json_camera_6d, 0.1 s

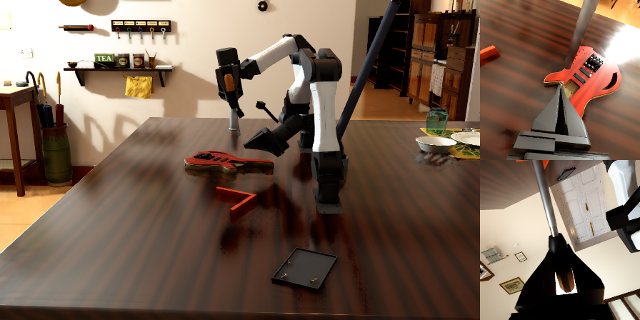R -25 -198 1559, 6 36 -93, 98 -18 -1, 27. L 24 -50 1613, -80 60 3, -16 -26 95, 2. Camera 1262, 1 -96 -28
{"right": {"position": [-0.025, -0.198, 1.559], "rotation": [0.173, 0.916, 0.363, 0.983, -0.182, -0.008], "gripper": 0.027}, "left": {"position": [0.024, -0.050, 1.613], "rotation": [-0.583, -0.752, -0.307, -0.163, -0.262, 0.951], "gripper": 0.002}}

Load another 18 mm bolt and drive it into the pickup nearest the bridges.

{"right": {"position": [-0.025, -0.189, 1.563], "rotation": [0.187, 0.910, 0.369, 0.980, -0.198, -0.008], "gripper": 0.017}, "left": {"position": [0.019, -0.048, 1.617], "rotation": [-0.582, -0.773, -0.254, -0.122, -0.226, 0.966], "gripper": 0.000}}
